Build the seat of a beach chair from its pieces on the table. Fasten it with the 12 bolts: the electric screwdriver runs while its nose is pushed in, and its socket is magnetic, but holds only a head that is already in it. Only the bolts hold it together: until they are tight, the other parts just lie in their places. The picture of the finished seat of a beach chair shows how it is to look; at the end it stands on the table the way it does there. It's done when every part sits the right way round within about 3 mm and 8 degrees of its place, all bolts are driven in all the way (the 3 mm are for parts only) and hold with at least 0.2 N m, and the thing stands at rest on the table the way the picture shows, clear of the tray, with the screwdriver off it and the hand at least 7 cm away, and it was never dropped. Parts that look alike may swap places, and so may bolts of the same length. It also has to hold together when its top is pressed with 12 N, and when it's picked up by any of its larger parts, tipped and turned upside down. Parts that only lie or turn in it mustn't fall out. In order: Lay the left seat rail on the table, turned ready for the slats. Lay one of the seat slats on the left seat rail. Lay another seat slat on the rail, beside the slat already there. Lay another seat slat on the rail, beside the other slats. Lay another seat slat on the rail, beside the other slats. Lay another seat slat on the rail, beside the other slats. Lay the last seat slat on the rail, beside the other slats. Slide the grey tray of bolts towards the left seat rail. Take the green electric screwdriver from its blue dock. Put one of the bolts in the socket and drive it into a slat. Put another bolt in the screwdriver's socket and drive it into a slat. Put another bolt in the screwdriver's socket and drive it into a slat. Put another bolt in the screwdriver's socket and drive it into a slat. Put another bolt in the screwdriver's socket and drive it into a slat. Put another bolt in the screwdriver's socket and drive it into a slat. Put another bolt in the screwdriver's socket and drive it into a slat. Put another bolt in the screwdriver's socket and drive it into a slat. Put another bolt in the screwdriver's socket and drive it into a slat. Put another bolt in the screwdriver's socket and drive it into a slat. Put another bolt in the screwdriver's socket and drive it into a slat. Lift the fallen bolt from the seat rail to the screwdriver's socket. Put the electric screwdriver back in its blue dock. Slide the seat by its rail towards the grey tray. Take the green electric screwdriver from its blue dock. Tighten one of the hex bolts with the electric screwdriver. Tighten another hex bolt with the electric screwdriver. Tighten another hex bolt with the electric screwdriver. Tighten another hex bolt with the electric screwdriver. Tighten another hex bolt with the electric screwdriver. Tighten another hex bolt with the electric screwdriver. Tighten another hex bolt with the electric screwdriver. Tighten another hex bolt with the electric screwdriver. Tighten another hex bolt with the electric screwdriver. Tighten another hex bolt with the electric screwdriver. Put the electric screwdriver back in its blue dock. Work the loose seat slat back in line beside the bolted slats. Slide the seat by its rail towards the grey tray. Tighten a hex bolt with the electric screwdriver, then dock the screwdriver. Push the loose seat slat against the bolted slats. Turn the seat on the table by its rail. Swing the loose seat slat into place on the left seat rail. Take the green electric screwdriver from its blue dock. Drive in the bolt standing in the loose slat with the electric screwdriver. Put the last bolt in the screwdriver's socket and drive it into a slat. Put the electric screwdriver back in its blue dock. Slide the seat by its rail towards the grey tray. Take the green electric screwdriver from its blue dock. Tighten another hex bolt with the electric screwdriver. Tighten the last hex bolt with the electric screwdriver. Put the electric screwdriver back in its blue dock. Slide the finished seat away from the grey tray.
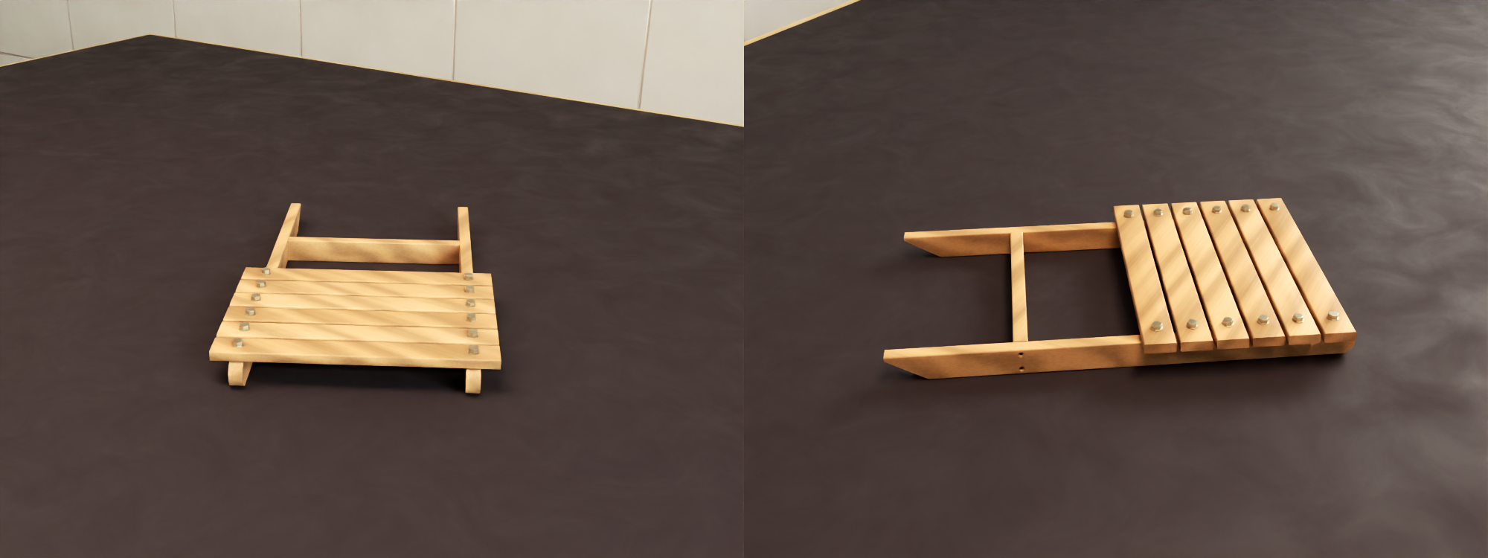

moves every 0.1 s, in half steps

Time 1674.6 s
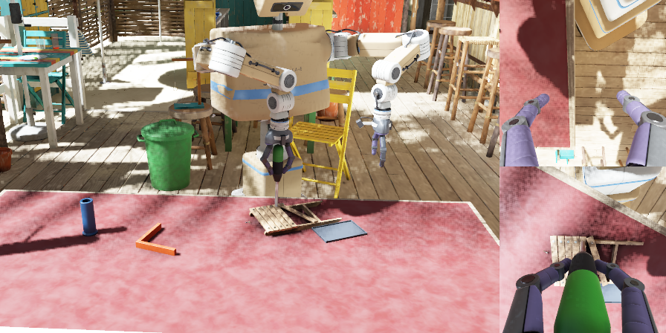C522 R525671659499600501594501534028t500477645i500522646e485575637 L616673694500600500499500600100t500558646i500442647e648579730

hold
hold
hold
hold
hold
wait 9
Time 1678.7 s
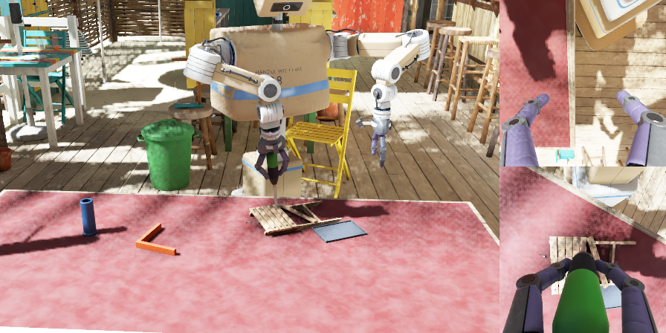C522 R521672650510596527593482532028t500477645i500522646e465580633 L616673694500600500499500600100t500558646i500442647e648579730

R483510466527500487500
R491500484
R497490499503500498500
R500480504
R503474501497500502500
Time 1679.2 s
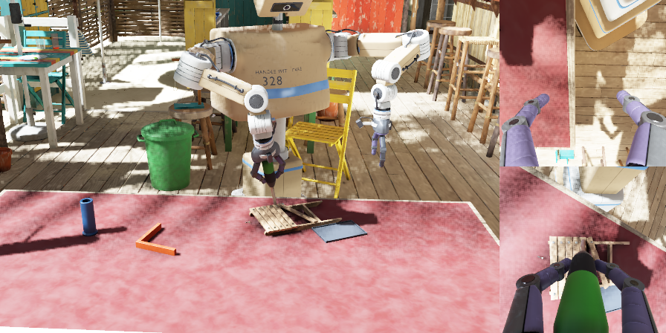C522 R518672646516591539592472529028t500477646i500522646e460582633 L616673694500600500499500600100t500558646i500442647e648579730

R509468492489500504500e520470502
R523466480477500509500
R542472464464500514500
R553484456457500518500
R555488452457500518500
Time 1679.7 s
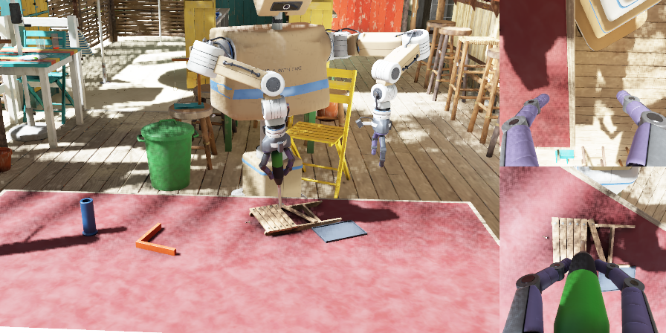C522 R526666638507598517593488533028t500477646i500522646e472574634 L616673694500600500499500600100t500558646i500442647e648579729

R548494456465500516500
R540496461477500509500
R527502471490500503500
R517510481496500500500
R508510491
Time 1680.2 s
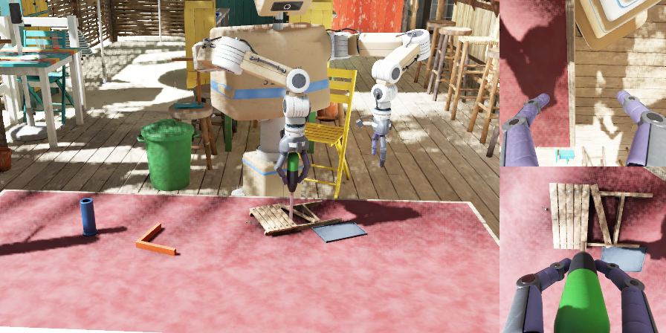C522 R535667629499600500594501534028t500477646i500522646e488573638 L616673694500600500499500600100t500558646i500442647e648579729

R503502498
hold
hold
R497496502
hold
hold
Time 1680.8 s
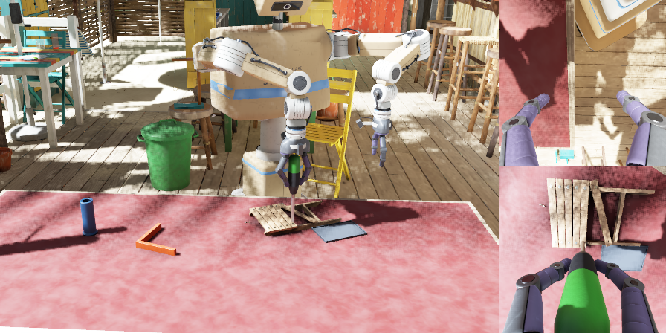C522 R536668628500600499594501534028t500477646i500522646e488574638 L616673694500600500499500600100t500558646i500442647e648579730

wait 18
R500496500
R500496496
R500496496
R499496498
R500498500
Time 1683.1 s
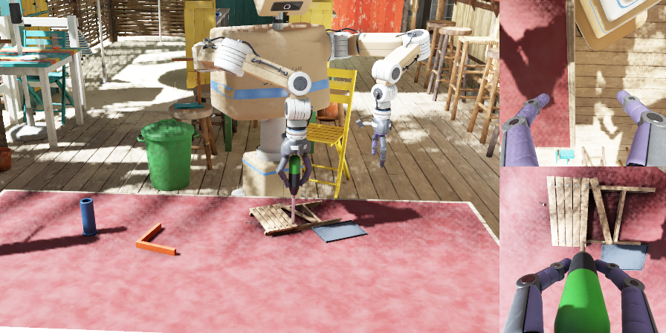C522 R536668627500600499594501534028t500477646i500522646e489574638 L616673694500600500499500600100t500558646i500442647e648579730

R499500503
R498502504
R498502504
R498502501
R498506501
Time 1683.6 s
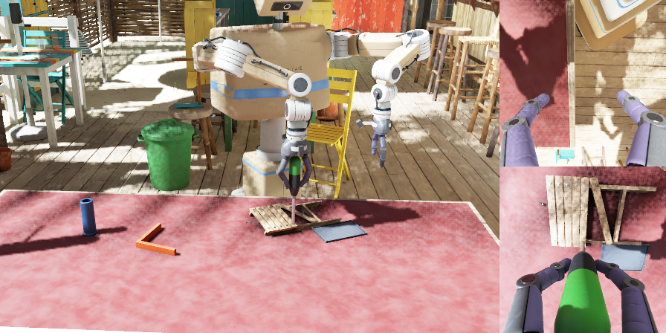C522 R536669627500600499594501534028t500477645i500522646e489575638 L616673694500600500499500600100t500558646i500442647e648579730

R497508502
R497510502
hold
R498504501
hold
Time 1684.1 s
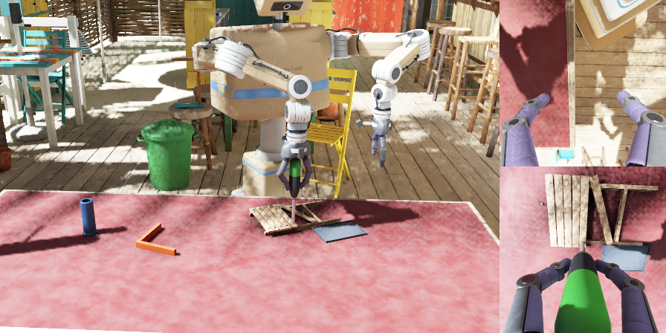C522 R536671627500600499594501534028t500477645i500522646e490576638 L616673694500600500499500600100t500558646i500442647e648579729

R497504502
hold
hold
hold
hold
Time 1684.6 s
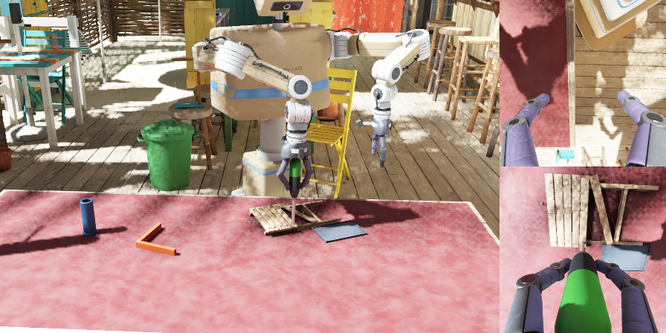C522 R536671627500600499594501534028t500477645i500522646e490576638 L616673694500600500499500600100t500558646i500442647e648579729

hold
hold
R497504502
hold
hold
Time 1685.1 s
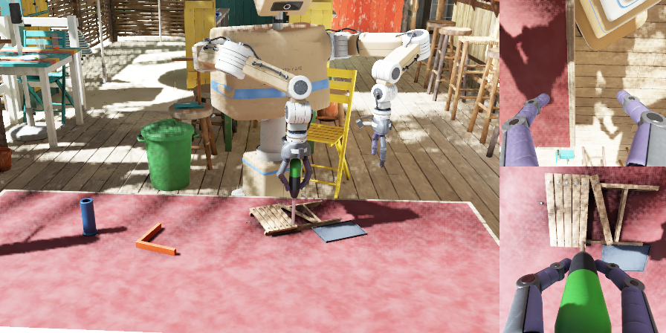C522 R536671627499600499594501535028t500477645i500522646e490576638 L616673694500600500499500600100t500558646i500442647e648579729

hold
R497504499
hold
hold
hold
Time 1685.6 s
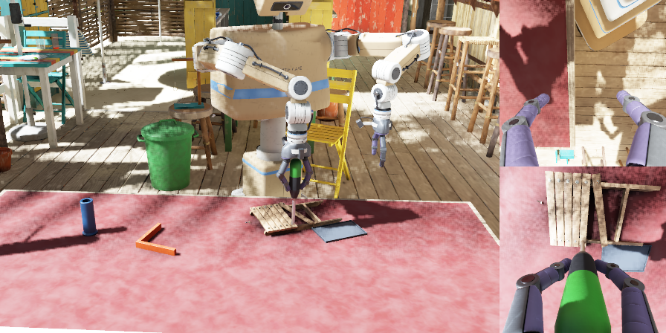C522 R537671627500600499594501535028t500477645i500522646e490576638 L616673694500600500499500600100t500558646i500442647e648579729

hold
hold
hold
hold
hold
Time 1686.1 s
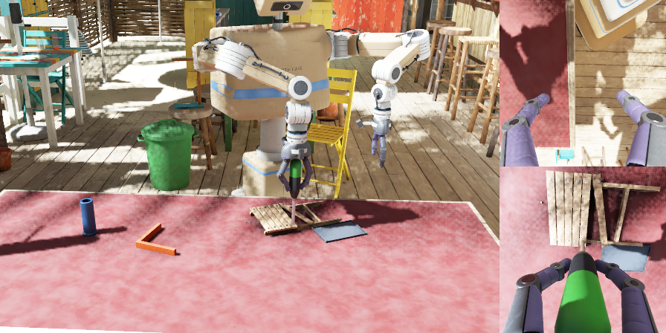C522 R537671627500600499594501535028t500477645i500522646e490576638 L616673694500600500499500600100t500558646i500442647e648579729

hold
hold
hold
hold
hold
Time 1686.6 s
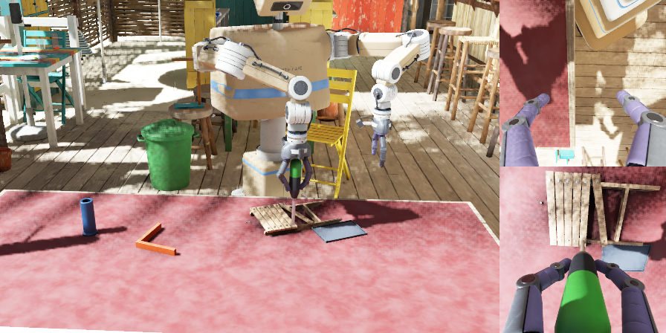C522 R537671627500600499594501534028t500477645i500522646e490576638 L616673694500600500499500600100t500558646i500442647e648579729

hold
hold
hold
hold
hold
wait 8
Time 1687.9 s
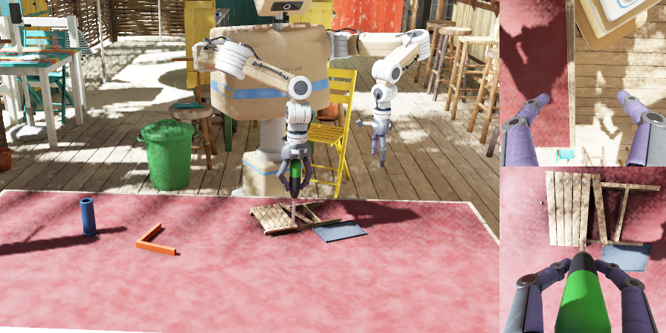C522 R537671627500600499594501534028t500477645i500522646e490576638 L616673694500600500499500600100t500558646i500442647e648579729

hold
hold
hold
hold
hold
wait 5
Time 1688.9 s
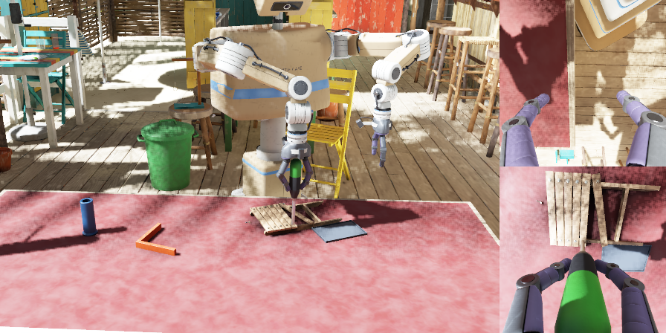C522 R537671627500600499594501534028t500477645i500522646e490576638 L616673694500600500499500600100t500558646i500442647e648579729

hold
hold
hold
hold
hold
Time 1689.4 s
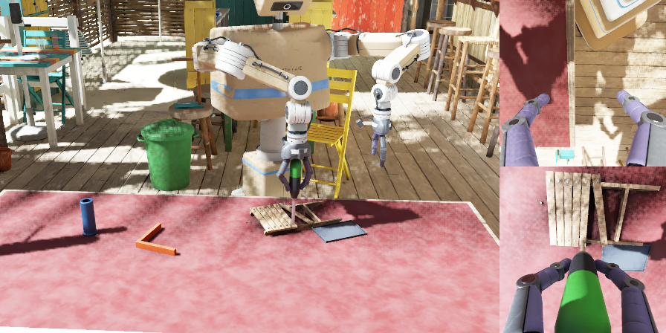C522 R537671627500600499594501534028t500477645i500522646e490576638 L616673694500600500499500600100t500558646i500442647e648579729

hold
hold
hold
hold
hold
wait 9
